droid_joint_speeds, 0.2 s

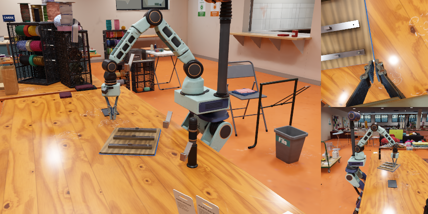R joints 22 34 20 106 -17 43 -60, 509 -59 86, 0 -1 -100, 92 -40 1, 6. Torso joints 304. Base. Camera 881 1400 620, -39 -86 -31, -91 42 -2

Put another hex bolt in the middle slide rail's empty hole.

[0.37, -0.04, 0.53, 0.28, 0.49, -0.47, -0.09, 0.96, 0.003, 0.000, 0.000, 0.00]
